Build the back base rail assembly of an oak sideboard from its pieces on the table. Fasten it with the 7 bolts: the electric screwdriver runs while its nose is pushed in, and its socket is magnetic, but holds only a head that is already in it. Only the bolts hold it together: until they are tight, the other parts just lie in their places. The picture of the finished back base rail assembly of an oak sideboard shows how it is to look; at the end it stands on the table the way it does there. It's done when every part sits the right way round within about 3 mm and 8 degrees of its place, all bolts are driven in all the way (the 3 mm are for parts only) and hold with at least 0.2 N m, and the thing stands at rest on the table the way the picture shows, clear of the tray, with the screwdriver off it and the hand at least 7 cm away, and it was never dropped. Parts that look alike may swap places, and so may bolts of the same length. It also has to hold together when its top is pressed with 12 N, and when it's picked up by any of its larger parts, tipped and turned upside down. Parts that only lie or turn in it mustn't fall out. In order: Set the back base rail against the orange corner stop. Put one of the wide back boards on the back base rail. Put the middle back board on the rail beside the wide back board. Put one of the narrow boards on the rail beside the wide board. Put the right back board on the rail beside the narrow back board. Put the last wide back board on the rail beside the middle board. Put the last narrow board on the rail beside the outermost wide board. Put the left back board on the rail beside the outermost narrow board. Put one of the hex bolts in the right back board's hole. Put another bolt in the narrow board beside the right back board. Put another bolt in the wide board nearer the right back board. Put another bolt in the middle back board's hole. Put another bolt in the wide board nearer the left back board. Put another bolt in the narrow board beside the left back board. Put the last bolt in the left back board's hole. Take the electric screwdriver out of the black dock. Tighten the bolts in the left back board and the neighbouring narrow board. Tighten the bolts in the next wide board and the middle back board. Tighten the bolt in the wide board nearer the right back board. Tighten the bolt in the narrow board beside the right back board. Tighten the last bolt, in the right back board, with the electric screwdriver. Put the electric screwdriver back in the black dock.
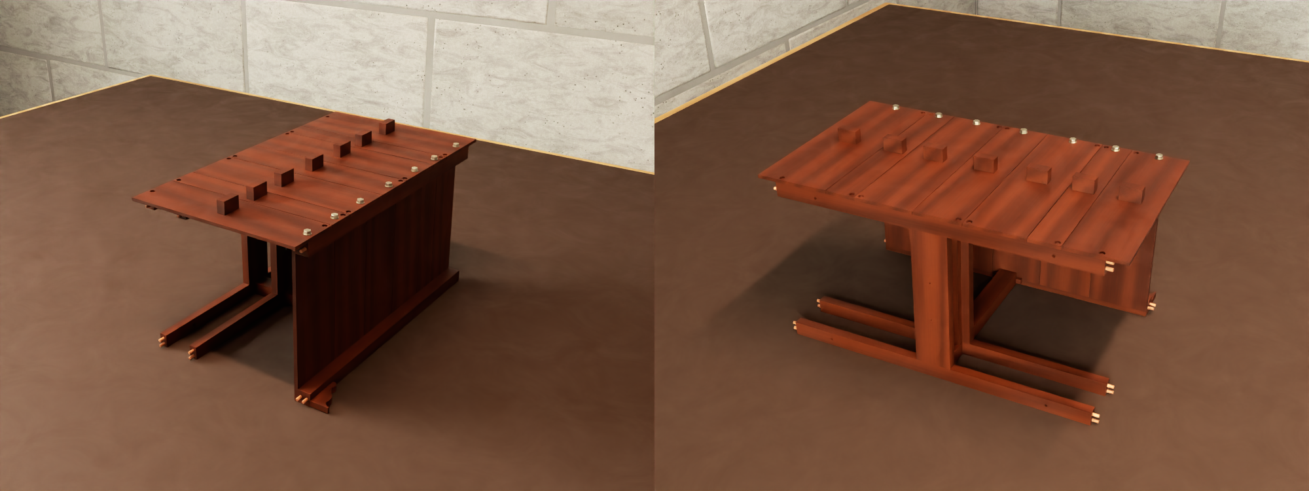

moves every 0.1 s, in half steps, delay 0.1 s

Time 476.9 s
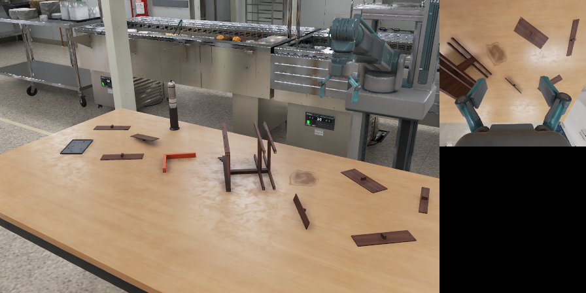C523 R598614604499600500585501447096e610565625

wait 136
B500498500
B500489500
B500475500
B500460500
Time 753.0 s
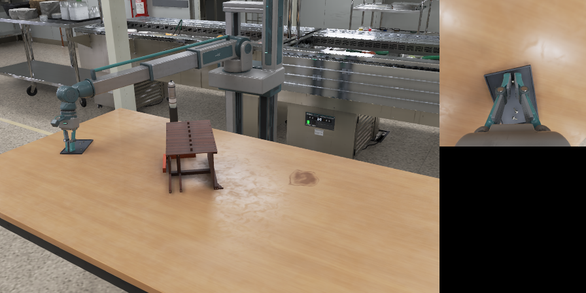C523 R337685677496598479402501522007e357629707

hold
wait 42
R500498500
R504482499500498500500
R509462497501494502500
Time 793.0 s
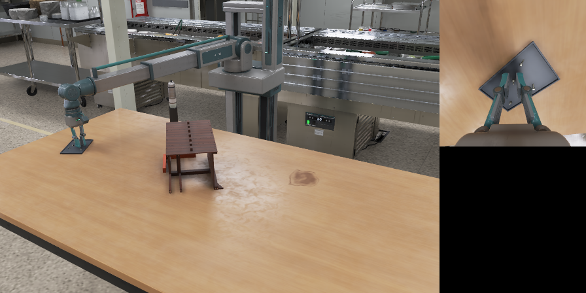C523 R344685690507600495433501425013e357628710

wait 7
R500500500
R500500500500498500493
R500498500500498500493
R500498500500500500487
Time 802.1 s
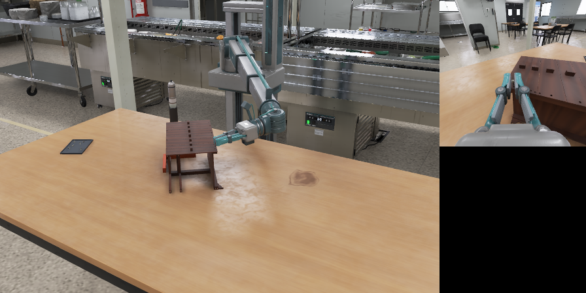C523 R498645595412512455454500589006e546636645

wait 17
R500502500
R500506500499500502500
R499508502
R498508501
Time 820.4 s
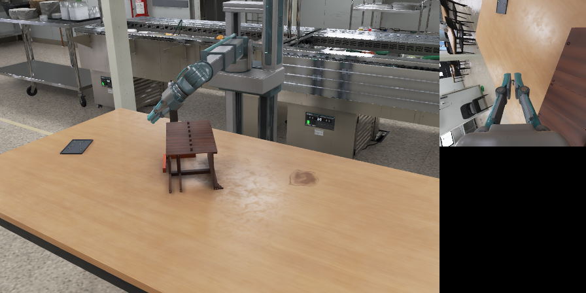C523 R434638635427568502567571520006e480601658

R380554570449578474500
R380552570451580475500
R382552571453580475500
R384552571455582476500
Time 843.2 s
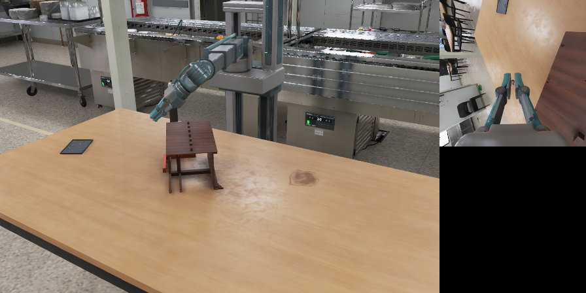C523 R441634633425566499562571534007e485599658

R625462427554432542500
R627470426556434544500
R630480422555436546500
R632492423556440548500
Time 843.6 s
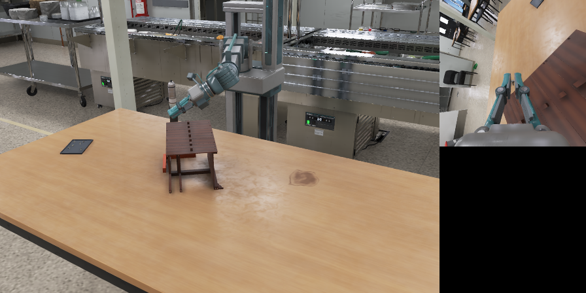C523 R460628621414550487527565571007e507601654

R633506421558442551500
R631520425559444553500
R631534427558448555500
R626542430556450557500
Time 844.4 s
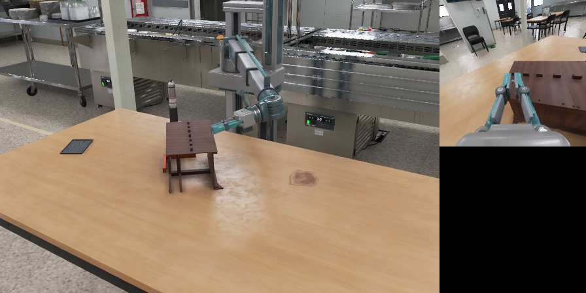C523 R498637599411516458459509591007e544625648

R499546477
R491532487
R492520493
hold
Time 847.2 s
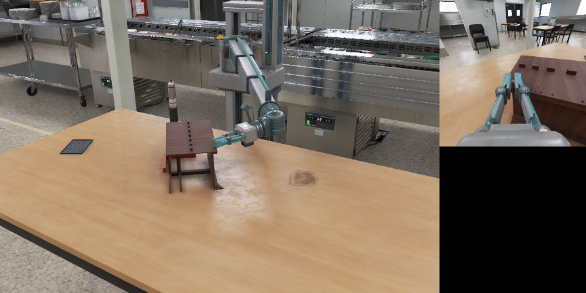C523 R498646595411512455455500589007e545637645

R500506500
hold
R500504500
R500506500
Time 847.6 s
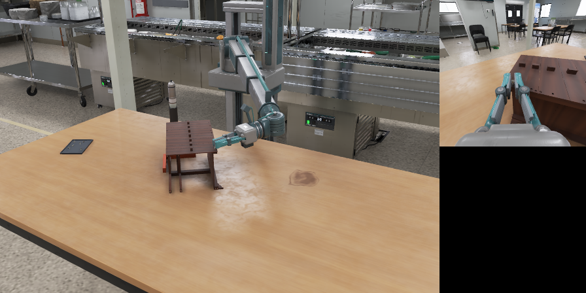C523 R498647595411511455455500589007e545638645

hold
R500500500
hold
hold
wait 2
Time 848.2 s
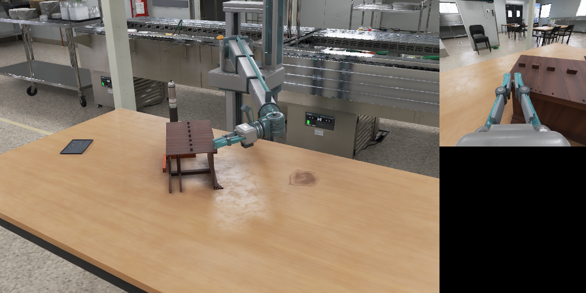C523 R498647595411511455455500589007e545638645

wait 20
R498500499497500497500
R498500499495500496500
hold
R499502502
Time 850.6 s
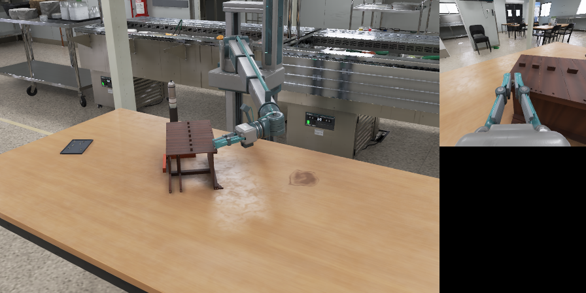C523 R498647595412512455455501589007e545638645

R500502500
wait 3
R502500501
R501500502
hold
R499500504
R498500501
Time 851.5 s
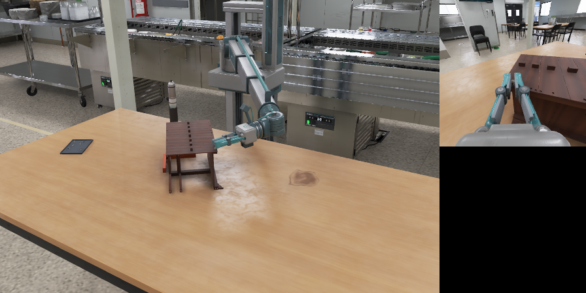C523 R498647595412512455455502589007e545638645

hold
R498502499
hold
R501504498
hold
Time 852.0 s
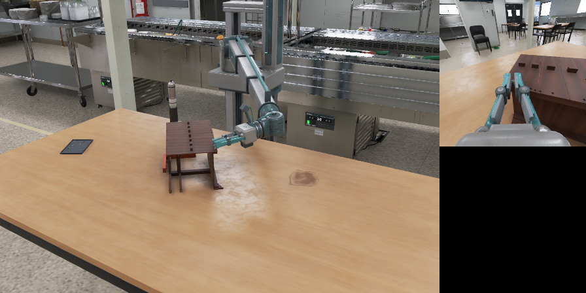C523 R497647595412512455455502589007e545638646

R501504498
R500504500
hold
hold
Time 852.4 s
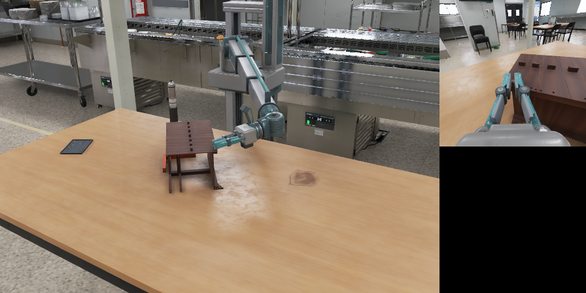C523 R497648595412512455455502589007e545639645

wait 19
R500500500500500500506
hold
hold
hold
hold
hold
hold
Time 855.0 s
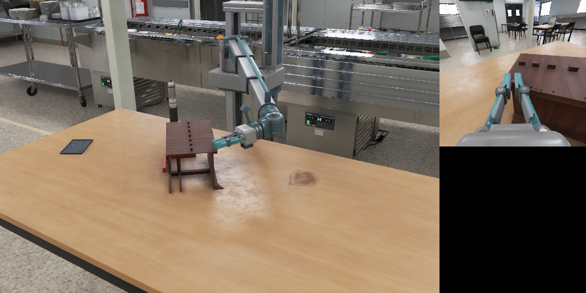C523 R497648595412512455455502589007e545639645

hold
hold
hold
hold
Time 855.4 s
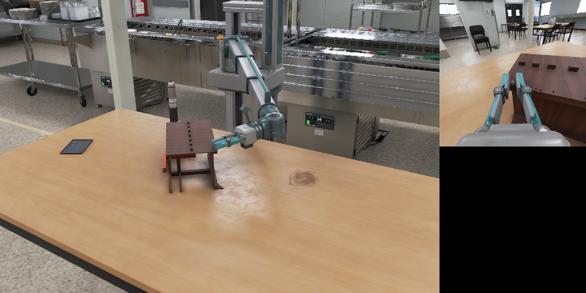C523 R497648595412512455455502589013e545639645

hold
hold
hold
hold
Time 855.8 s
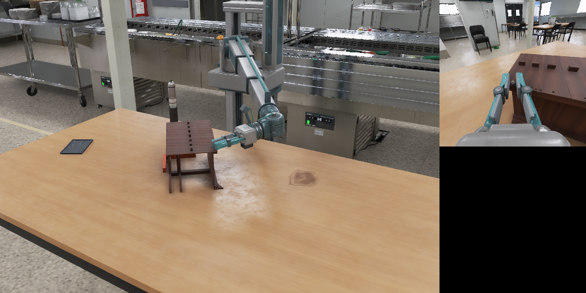C523 R497648595412512455455502589013e545639645

hold
hold
hold
hold
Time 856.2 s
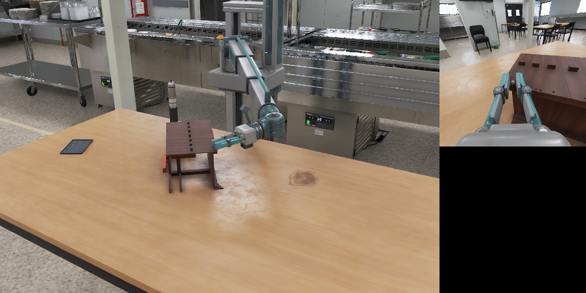C523 R497648595412512455455502589013e545639645

hold
hold
hold
hold
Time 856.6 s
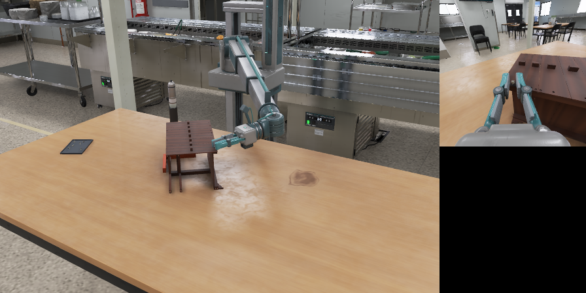C523 R497648595412512455455502589013e545639645

hold
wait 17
R507496504
R518490510
R533474516
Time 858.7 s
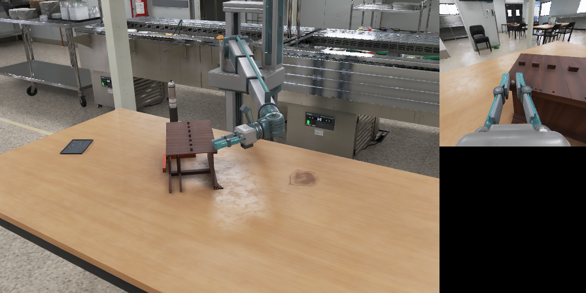C523 R497648595412512455455502589013e545639645

R543454524499500498500
R524444537491506489500
R481448555475516473500
R432460567460528459500
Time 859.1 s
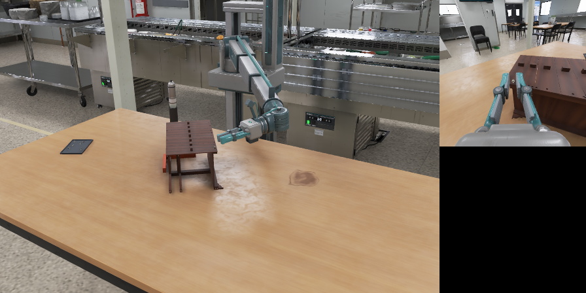C523 R503643598412512455455504589013e549634648

R397474571448536451500
R382482573443540447500
R375488575440544448500
R372490578440548448500
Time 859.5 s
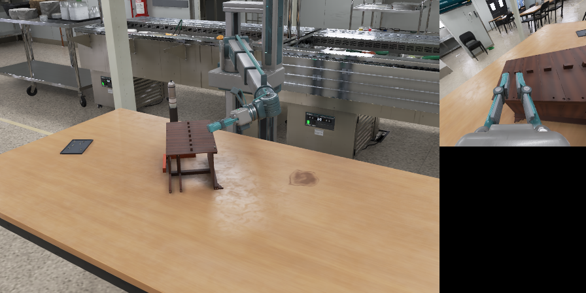C523 R490637608409524465473533590013e539623653

R371490580442550451500
R373490581443552453500
R373486581442556455500
R375484581442558455500
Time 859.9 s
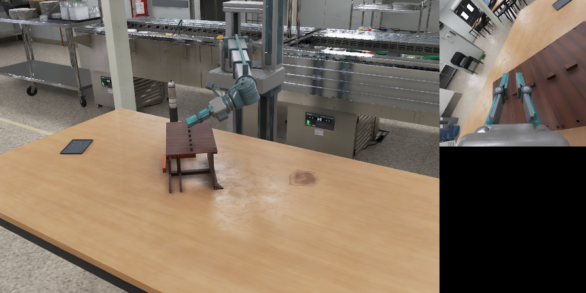C523 R471636620411539478508563577013e521614658

R375484581444562456500
R378484580444564458500
R379488576443566462500
R379492574441566467500
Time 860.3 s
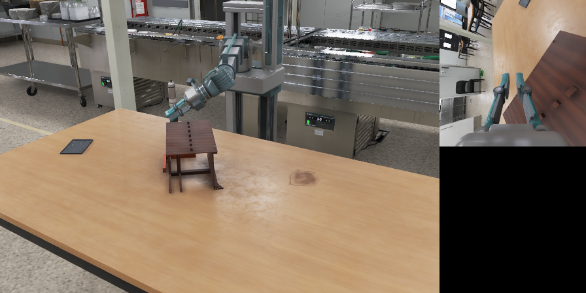C523 R452633633417555491544576547013e501604663

R379494574441568474500
R379500576442570478500
R379506576443570481500
R377512575443572481500
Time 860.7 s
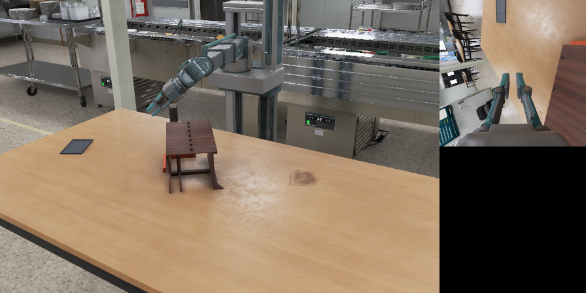C523 R433633644425566500566575503013e480598669

R375518575445572481500
R375526575446574479500
R377532574448576480500
R382540573449578480500
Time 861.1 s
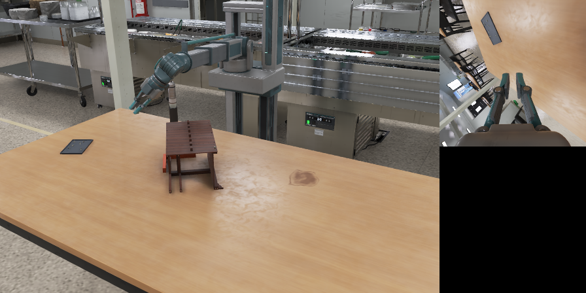C523 R414635655433574506566562457013e459596676

R384544573451578481500
R384546573453578482500
R382548571454580480500
R382548571456582480500
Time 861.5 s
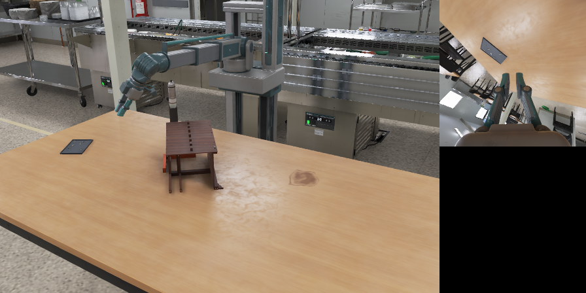C523 R396641667445583510545540420013e437597684

R381552568456582480500
R383554567458582481500
R385556568460584481500
R387556568462584482500
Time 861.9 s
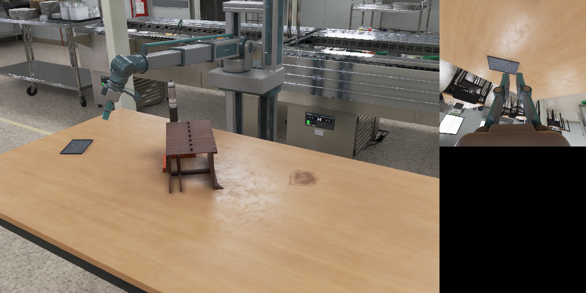C523 R378649677458590510509515402013e414600693

R387556568464586481500
R387554568466586481500
R385554568468586482500
R385554568468586480500
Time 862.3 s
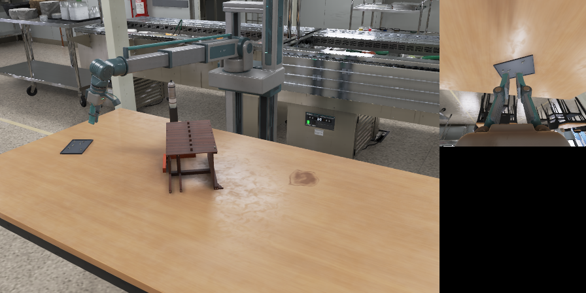C523 R361658687472596507465497406013e392605703

R385554570470586481500
R387556568470584481500
R395560562472578481500
R416562550477564485500
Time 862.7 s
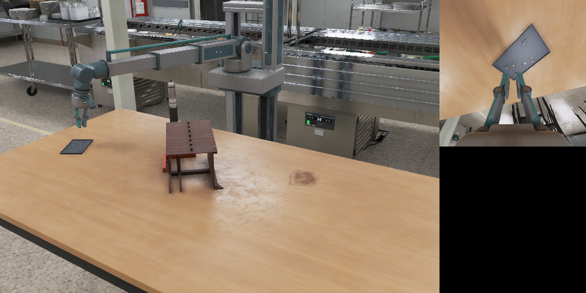C523 R344666698484599501427489432013e370611715

R445562531486542490500
R473550515493522496500
R488532505
R498516501
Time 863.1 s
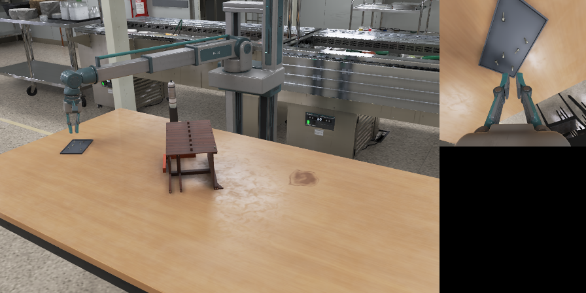C523 R333675704490599495411489456013e357619723

hold
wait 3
R500500500
hold
hold
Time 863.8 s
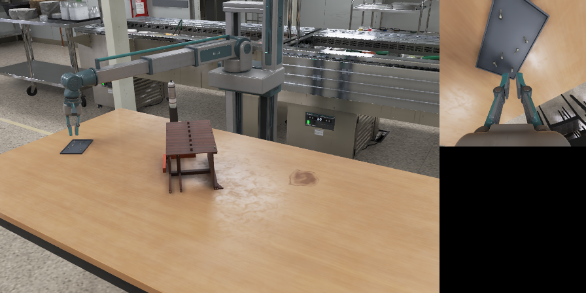C523 R333677704490599495410489457013e357621724

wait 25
R501508496
R503520490500502500500
R505532485
R504538480
R503536482499502502500
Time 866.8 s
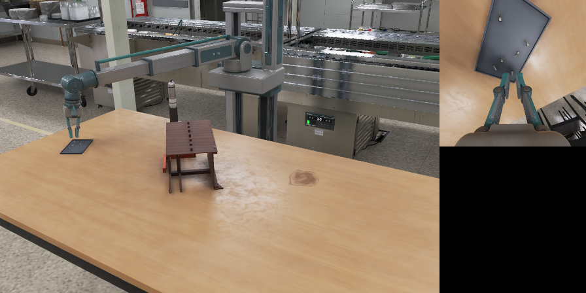C523 R333680703490599495410489458013e357623723

R502530488
R499524496
R500516500
R500510500
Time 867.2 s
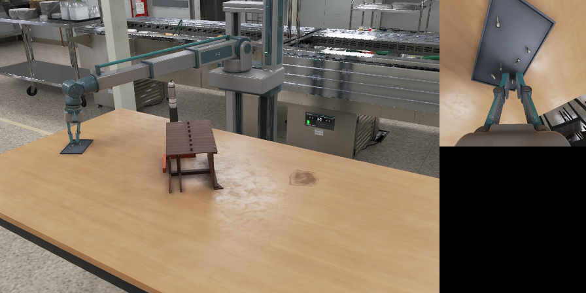C523 R333685701489599495410488459013e358627721

hold
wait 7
R500502500501500498500
hold
R500502500499500498494
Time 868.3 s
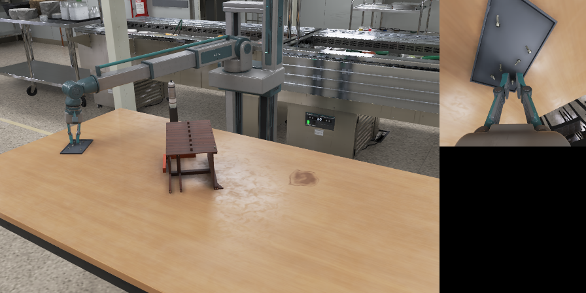C523 R333686701489599495410488459013e358628721

R500502500499500498487
hold
hold
hold
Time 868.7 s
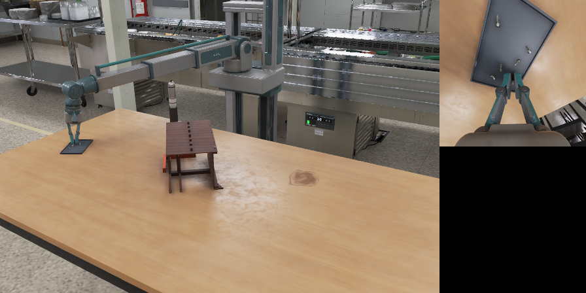C523 R334686701490599495410489459006e357628721

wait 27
R500498500
R502482499502498501500
R510462495504492501500
R537446480508472507500
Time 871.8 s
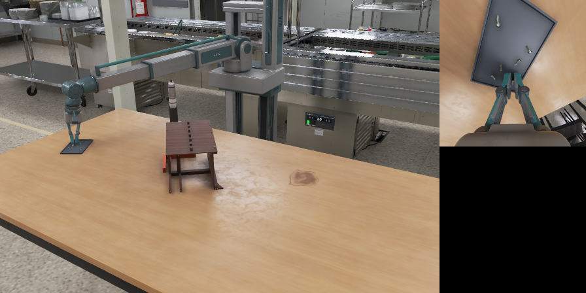C523 R334685701490599495410489459006e357628721

R567440466515450511500
R590446452523432515500
R602450445526420518500
R610456441528416519500
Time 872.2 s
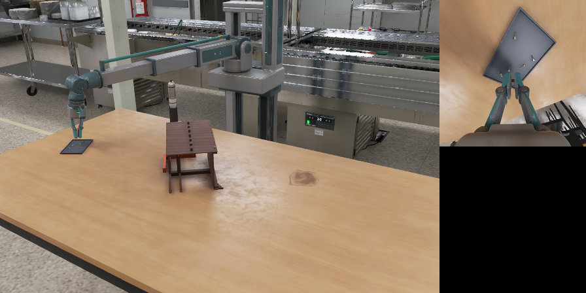C523 R339678698487599498417488445006e366620715

R613460438528412519500
R615460439530412519500
R613458438532414520500
R612456440532414518500
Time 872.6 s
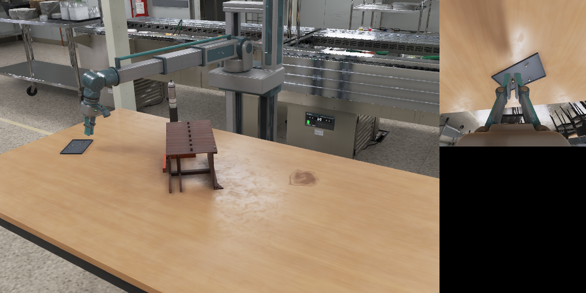C523 R358670688476597505456493411006e387616705

R610456439534414519500
R610458439537416517500
R609458437538416518500
R610458435540416519500
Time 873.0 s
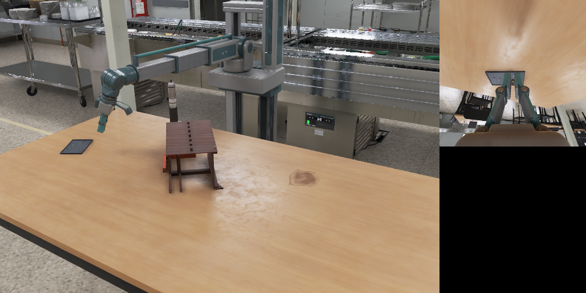C523 R375664679463593507500508400006e409612696

R610456435540418519500
R612456436542418519500
R614456434542420519500
R616456435546420520500
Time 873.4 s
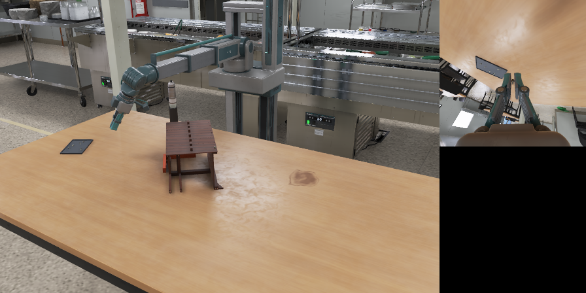C523 R391657669451587508540530413006e430609687

R616454435546420520500
R616454435549422519500
R617454433551422520500
R617456433552424520500
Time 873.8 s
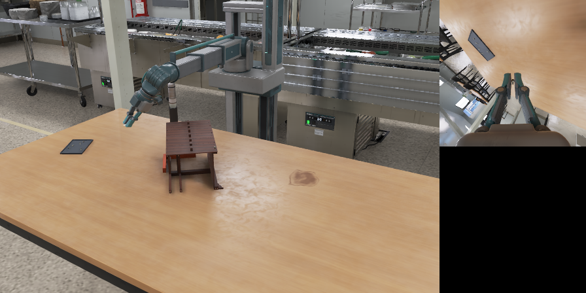C523 R409650659439579505566553446006e451607680

R614458434554424521500
R613458436554426521500
R613460438554426521500
R613458438556428523500
